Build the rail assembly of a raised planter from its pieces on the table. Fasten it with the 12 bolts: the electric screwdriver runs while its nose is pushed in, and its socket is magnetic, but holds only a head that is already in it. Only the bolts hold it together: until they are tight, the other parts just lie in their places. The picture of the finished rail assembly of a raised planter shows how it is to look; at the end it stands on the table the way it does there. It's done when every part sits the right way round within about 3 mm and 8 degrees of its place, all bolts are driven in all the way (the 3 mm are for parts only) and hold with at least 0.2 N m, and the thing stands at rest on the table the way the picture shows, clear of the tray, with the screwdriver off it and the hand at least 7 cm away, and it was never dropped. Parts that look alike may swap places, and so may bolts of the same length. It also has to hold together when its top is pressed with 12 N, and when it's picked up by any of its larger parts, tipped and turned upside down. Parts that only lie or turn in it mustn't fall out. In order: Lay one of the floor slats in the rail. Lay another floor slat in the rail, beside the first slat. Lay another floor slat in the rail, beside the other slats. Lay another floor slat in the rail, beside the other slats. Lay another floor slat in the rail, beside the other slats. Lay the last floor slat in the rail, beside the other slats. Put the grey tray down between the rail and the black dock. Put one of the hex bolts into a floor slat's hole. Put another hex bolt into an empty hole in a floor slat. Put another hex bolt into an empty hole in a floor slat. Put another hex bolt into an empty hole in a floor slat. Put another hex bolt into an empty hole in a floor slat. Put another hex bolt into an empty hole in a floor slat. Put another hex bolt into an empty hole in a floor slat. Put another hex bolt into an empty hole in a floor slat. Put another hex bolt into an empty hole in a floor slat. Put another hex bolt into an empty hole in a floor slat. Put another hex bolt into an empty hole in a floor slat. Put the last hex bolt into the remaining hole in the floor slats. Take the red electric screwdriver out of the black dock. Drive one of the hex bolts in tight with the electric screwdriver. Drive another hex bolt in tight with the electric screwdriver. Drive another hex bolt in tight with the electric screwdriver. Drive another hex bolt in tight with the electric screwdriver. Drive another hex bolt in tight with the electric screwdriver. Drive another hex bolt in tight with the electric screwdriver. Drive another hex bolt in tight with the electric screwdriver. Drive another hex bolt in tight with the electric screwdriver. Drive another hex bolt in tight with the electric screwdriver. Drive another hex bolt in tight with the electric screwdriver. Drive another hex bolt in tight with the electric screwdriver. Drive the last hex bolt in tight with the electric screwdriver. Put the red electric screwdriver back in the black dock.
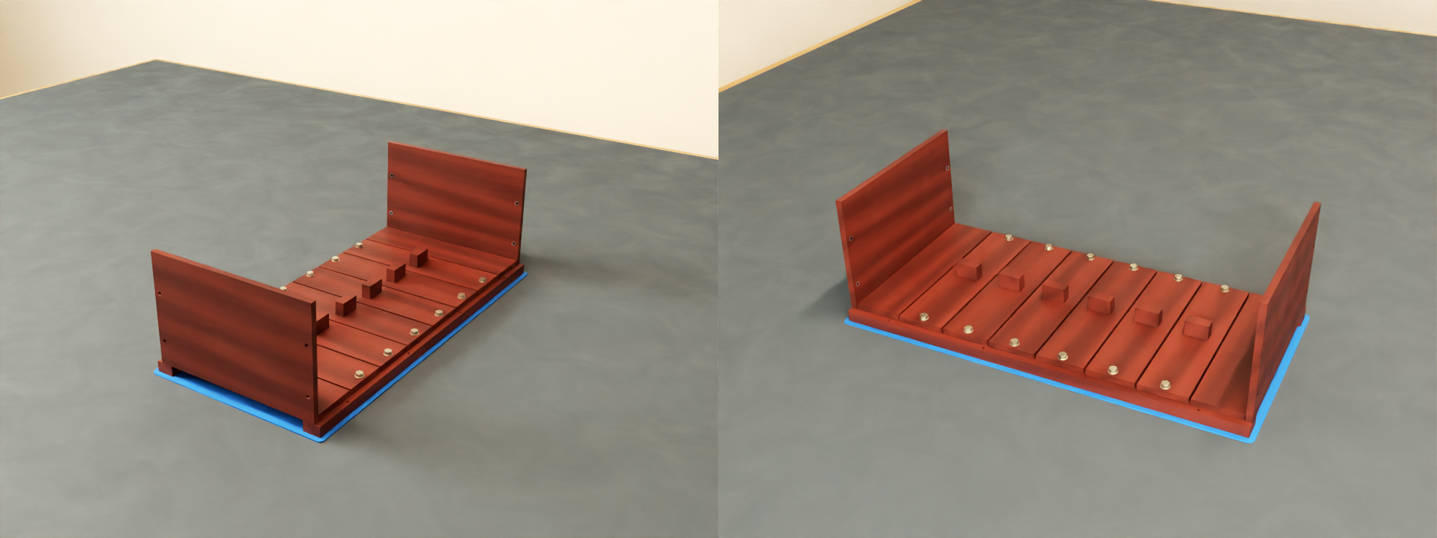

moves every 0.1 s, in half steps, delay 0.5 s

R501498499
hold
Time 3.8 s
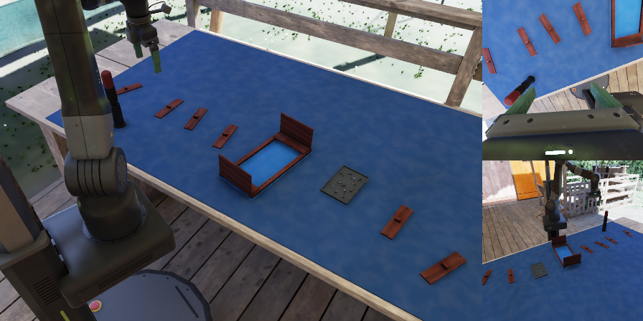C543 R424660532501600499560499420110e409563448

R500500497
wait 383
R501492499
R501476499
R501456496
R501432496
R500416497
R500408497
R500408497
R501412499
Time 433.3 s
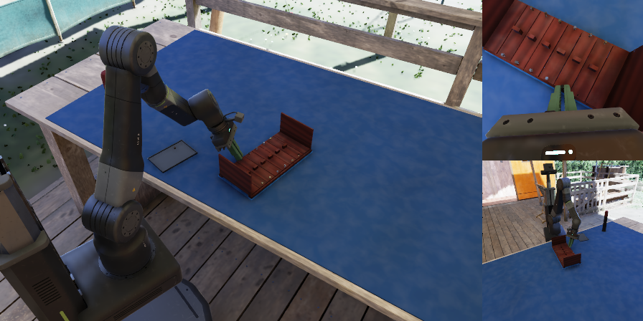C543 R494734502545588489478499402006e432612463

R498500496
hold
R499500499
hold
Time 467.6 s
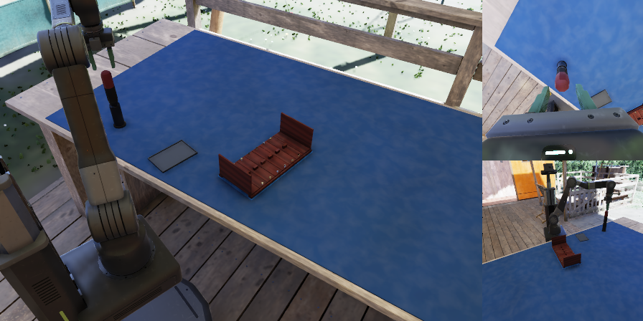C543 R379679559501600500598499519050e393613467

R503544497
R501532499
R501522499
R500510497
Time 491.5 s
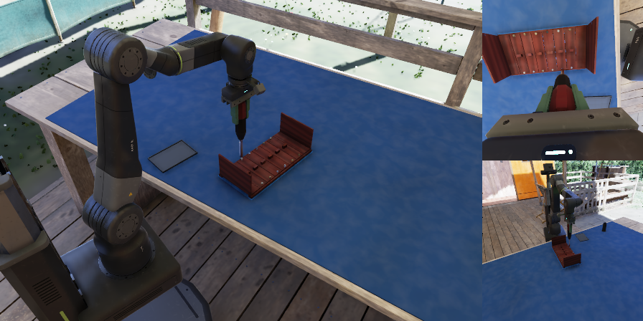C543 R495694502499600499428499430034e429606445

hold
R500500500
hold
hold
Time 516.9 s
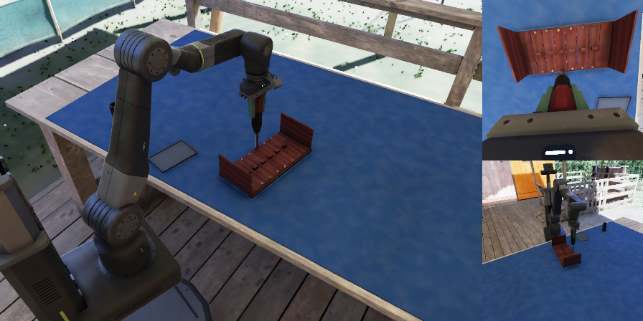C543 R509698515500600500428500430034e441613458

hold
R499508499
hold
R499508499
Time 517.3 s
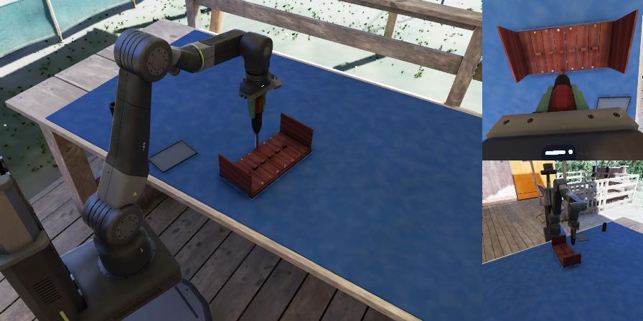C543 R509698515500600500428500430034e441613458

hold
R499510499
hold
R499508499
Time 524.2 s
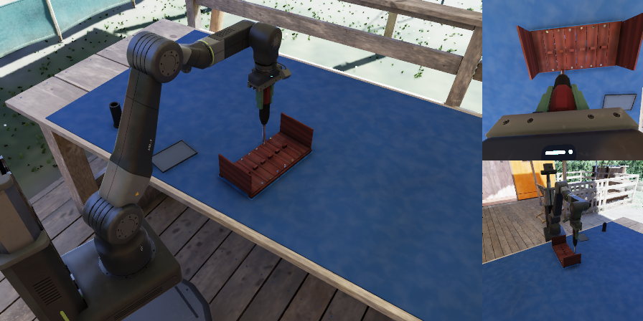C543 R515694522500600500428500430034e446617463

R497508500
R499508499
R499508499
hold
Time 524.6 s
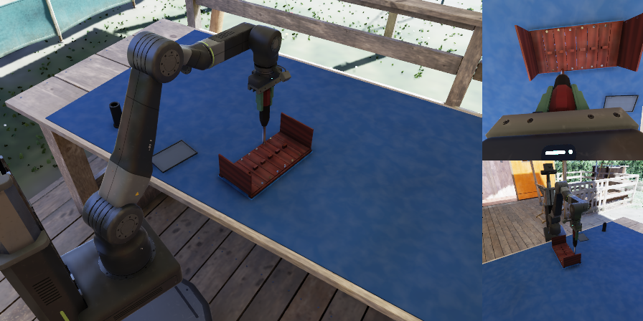C543 R515696522500600500428500430034e446617464

R499508499
R499508499
R499508499
R499510499
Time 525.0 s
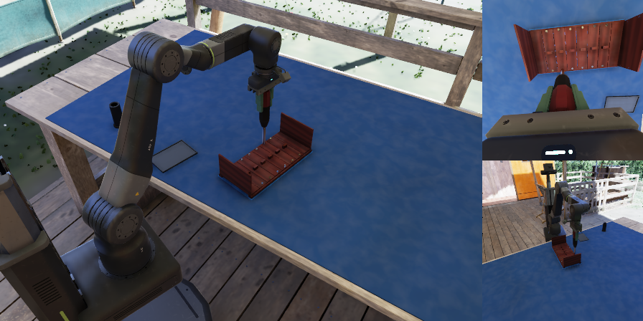C543 R515697522500600500428500430034e446617464

hold
hold
hold
hold
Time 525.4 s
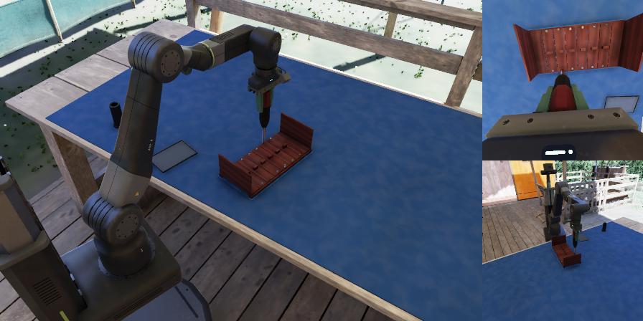C543 R515697522500600500428500430034e446617464

R499510499
hold
hold
R499510499
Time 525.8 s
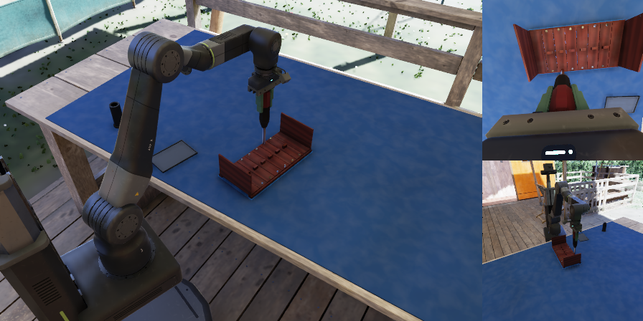C543 R515698522500600500428500430034e446617464

hold
R499510499
hold
hold
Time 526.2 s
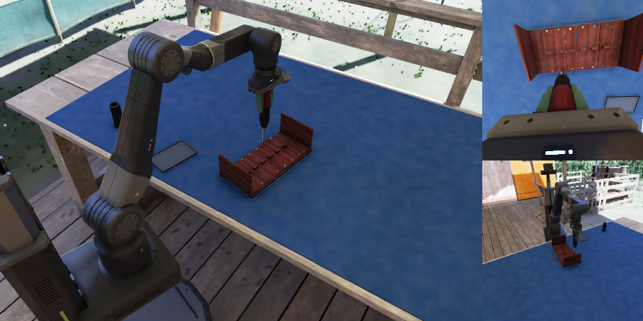C543 R515698522500600500428500430034e446617464

R499510499
hold
R499510499
hold
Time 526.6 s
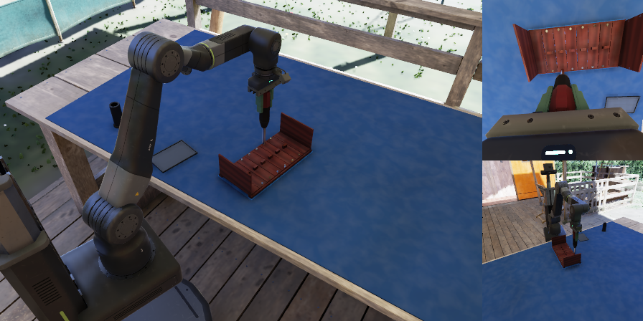C543 R515698522500600500428500430034e446617464

R499510499
R499512499
hold
R499510499
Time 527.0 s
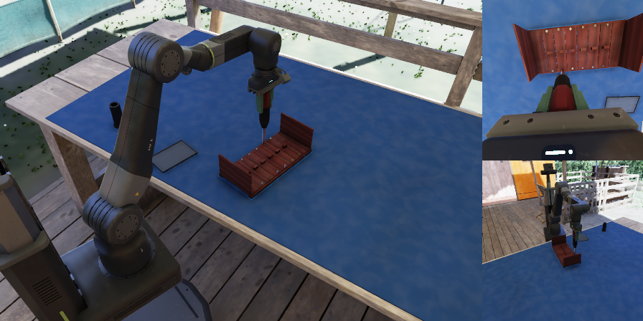C543 R515698522500600500428500430034e446617464

hold
hold
R499510499
hold
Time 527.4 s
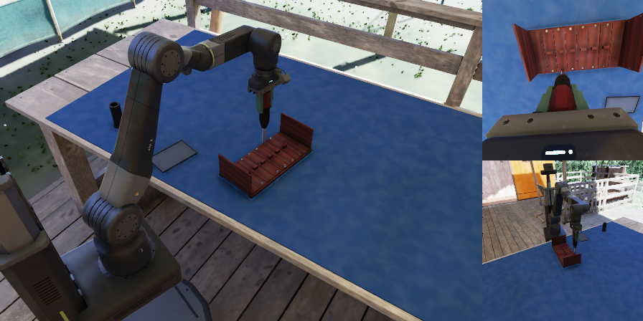C543 R515698522500600500428500430034e446617464

hold
R499510499
hold
R499510499
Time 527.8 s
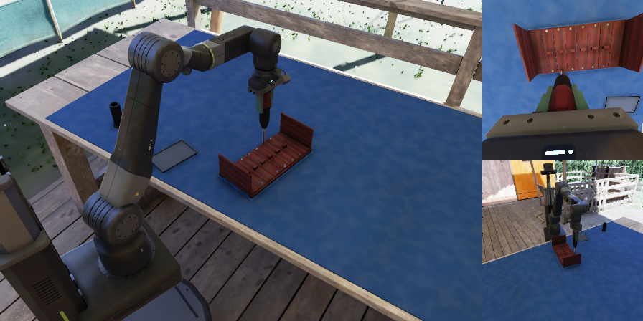C543 R515698522500600500428500430034e446617464

hold
R499510499
hold
R499512499
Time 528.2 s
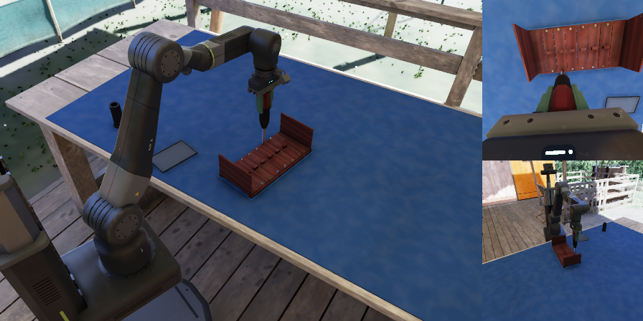C543 R515698522500600500428500430034e446617464

hold
R499510499
hold
hold
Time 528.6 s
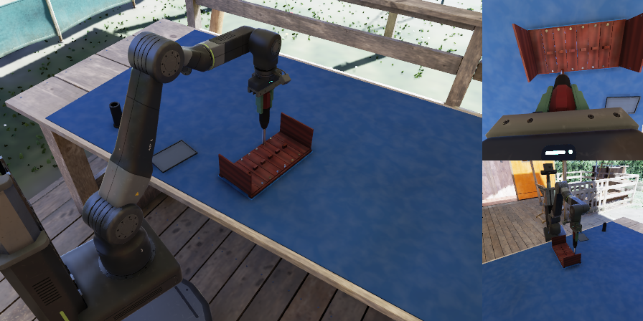C543 R515698522500600500428500430034e446617464

hold
hold
hold
hold
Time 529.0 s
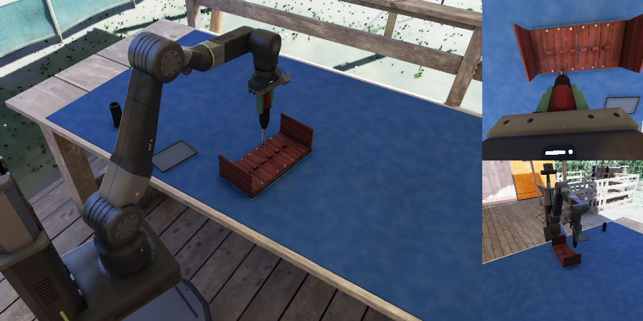C543 R515699522500600500429500430034e447617464

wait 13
R499506499
R499482499
R500456500
R507460507
R516478515
R523496522
R526498525
R519502518
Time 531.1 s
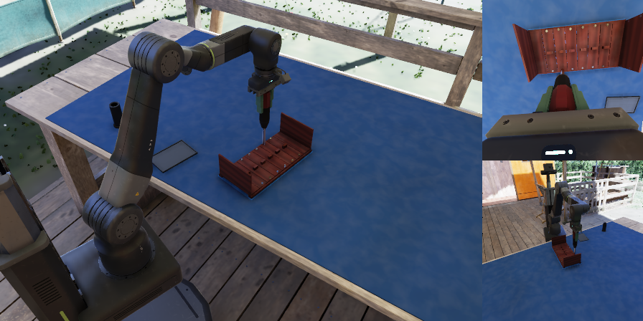C543 R516697522500600500428500430034e446617464

R509506508
R503504503
hold
hold
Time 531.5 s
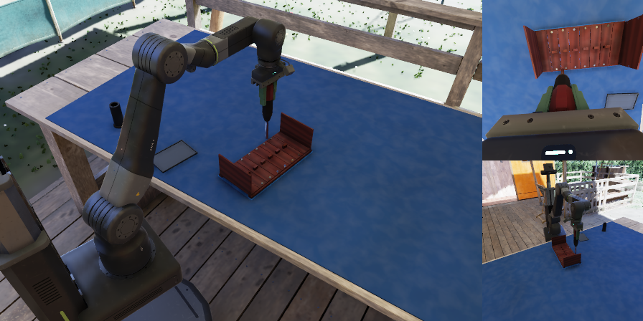C543 R519693525500600500428500430034e449620466

hold
hold
hold
hold
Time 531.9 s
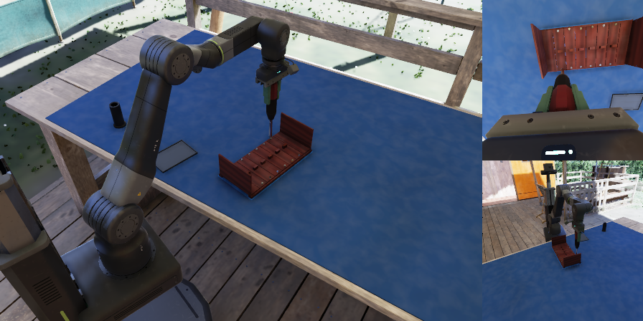C543 R522694528500600500428500430034e451622469

hold
hold
hold
hold
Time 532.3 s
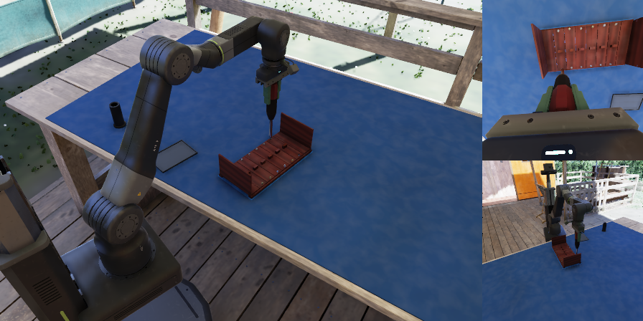C543 R522694528500600500428500430034e451622469

hold
hold
hold
hold
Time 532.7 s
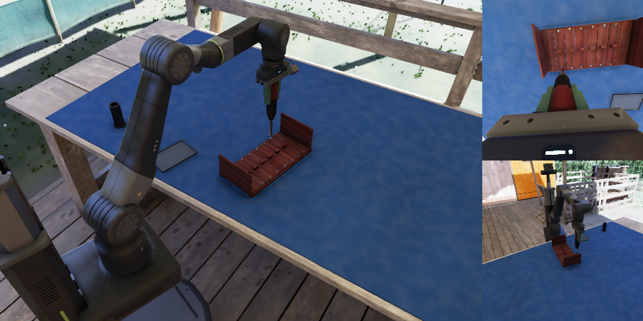C543 R522694528500600500428500430034e451622469

hold
R499498499
R499500499
R498504496
R498504496
R499502499
R500498500
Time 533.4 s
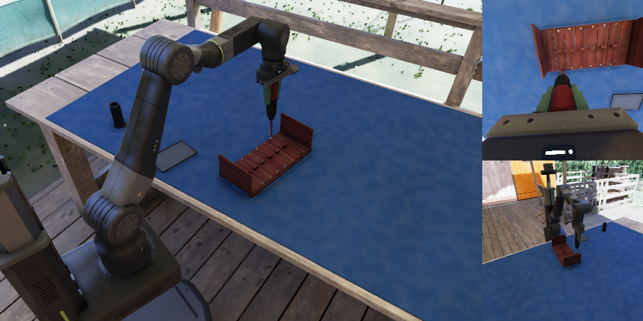C543 R522694528500600500428500430034e451622469

hold
R501498499
hold
hold
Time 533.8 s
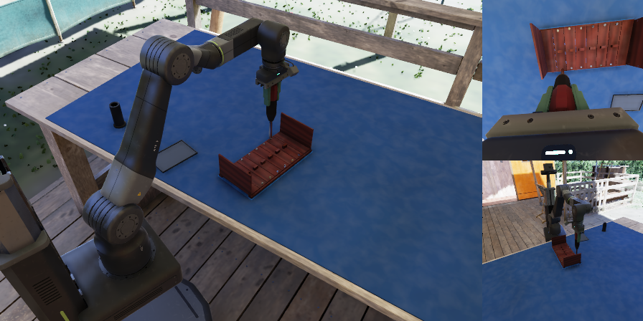C543 R522696528500600500428500430034e451622469

hold
hold
hold
hold
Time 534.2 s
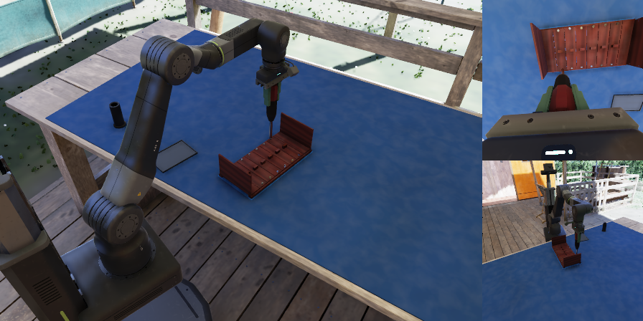C543 R522696529500600500428500430034e452623470

R500502500
R501506499
R501508499500500500500
R501506499
R500508500
hold
R499508499
hold
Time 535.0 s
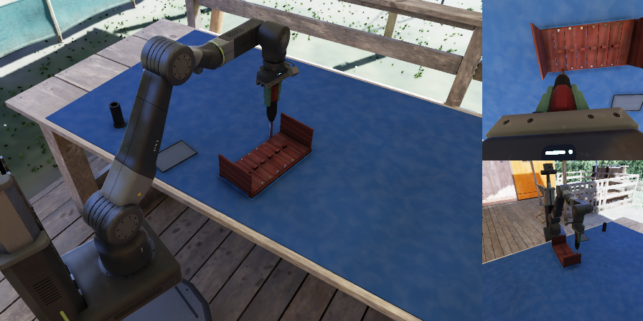C543 R522696529500600500428499430034e452623470

R499506499
R499508499
R499508499
R499508499
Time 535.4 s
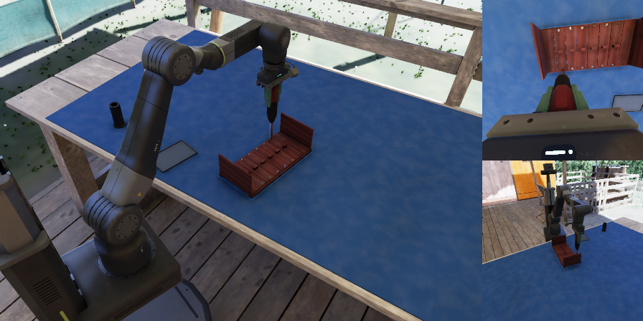C543 R522697529499600499428499430034e452623470

hold
R499510499
hold
hold
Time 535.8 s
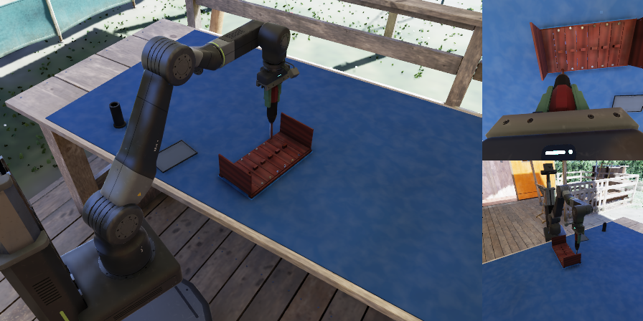C543 R522697529500600500428499430034e452623470

hold
hold
hold
hold
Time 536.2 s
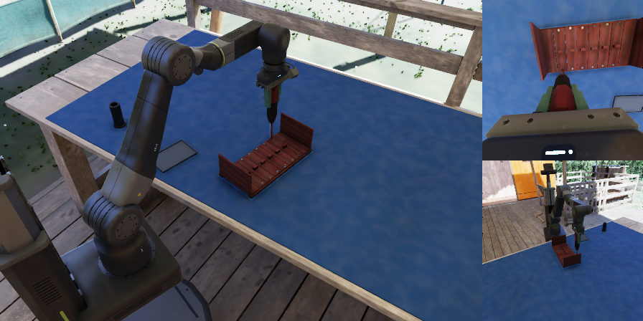C543 R522698529500600500428500430034e452623470

R499510499
hold
hold
hold
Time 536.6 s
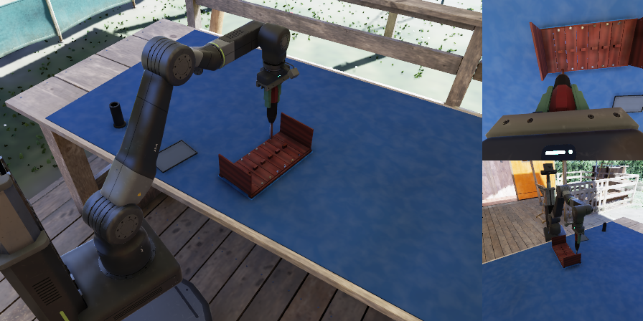C543 R522698529500600500428500430034e452623470

hold
hold
hold
hold
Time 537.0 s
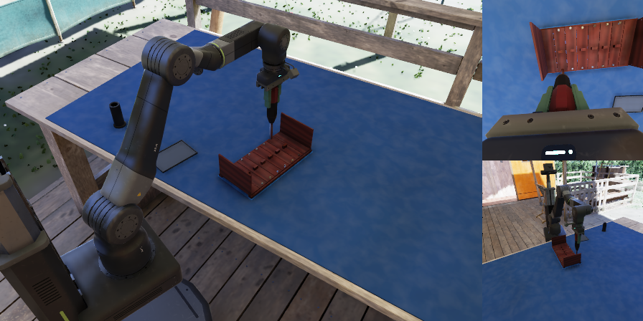C543 R522698529500600500428500430034e452623470

hold
hold
hold
R499508499
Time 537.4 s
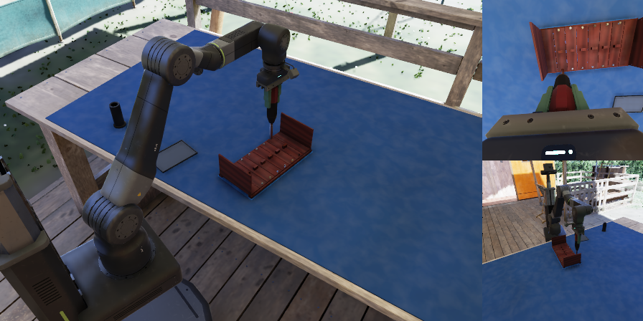C543 R522698529500600500428500430034e452623470

hold
hold
R499508499
hold
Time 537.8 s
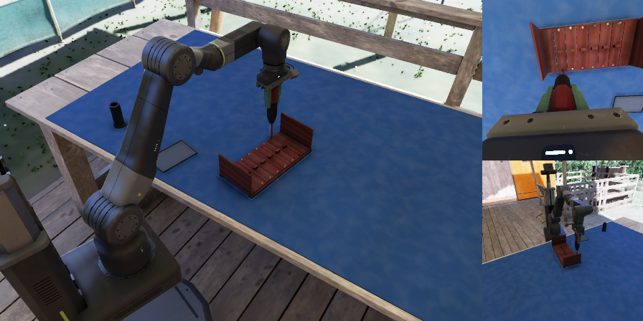C543 R522698529500600500428499430034e452623470

R499508499
hold
hold
R499508499
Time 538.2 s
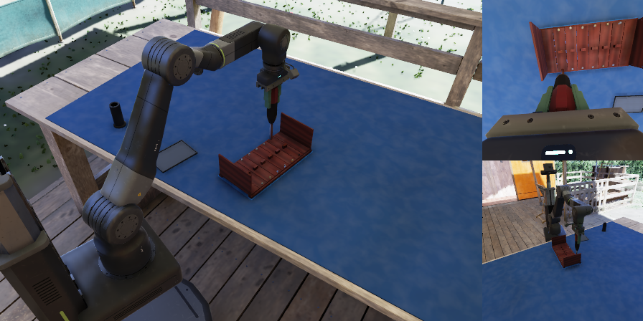C543 R522698529500600500428499430034e452623470

hold
R499508499
hold
hold
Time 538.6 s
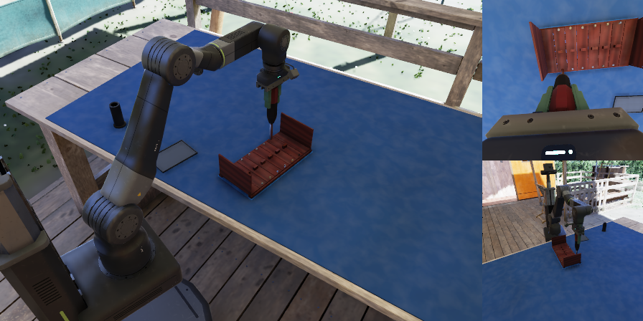C543 R522698529500600500428499430034e452624470

R499510499
hold
R499508499
hold
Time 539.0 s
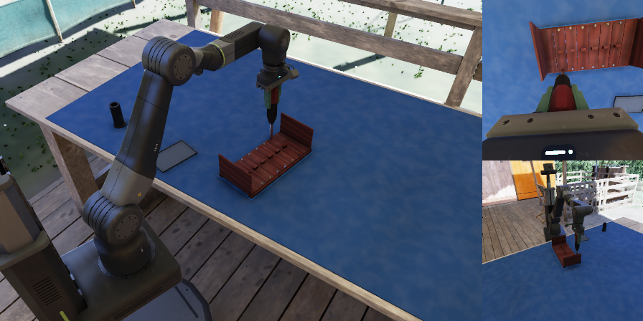C543 R522699529500600500428499430034e452624470

hold
hold
hold
hold
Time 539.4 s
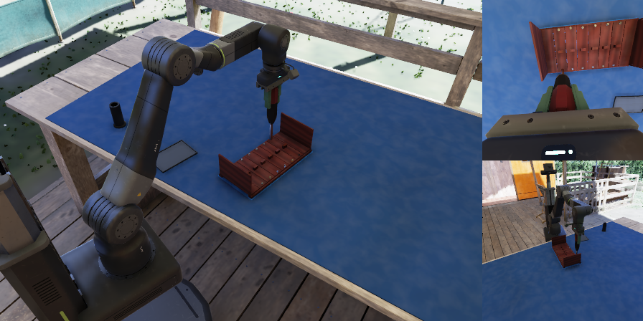C543 R522699529500600500428500430034e452624470

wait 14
R499498499
R499468499
R503452494
R514460483
R528482468
R537492458
R543492452
R547492451
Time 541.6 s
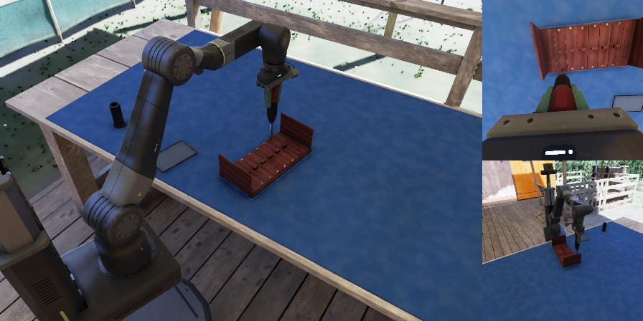C543 R522696529499600499428499430034e452623470

R548494449
R547494448
R543494450
R539498457
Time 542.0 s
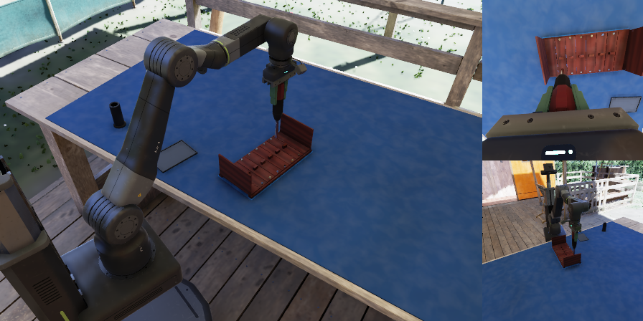C543 R528692523499600500428499430034e454623467

R528506468
R514514483
R503514494
hold
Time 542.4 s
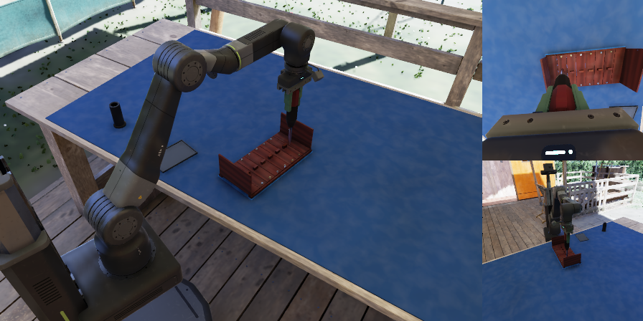C543 R538691512499600500428499430034e460624464

hold
R499496499
hold
hold
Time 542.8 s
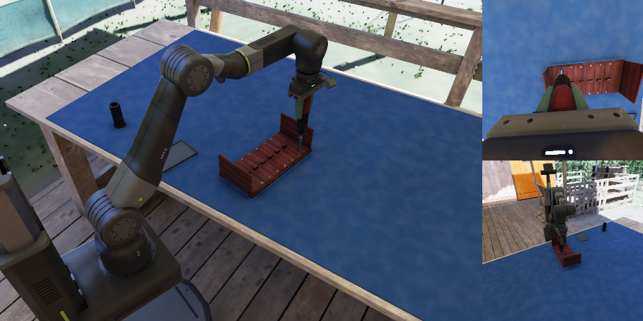C543 R545693505499600500428499430034e464625462

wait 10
R499502501
R499506501
R499506501
R497504500
R497504500
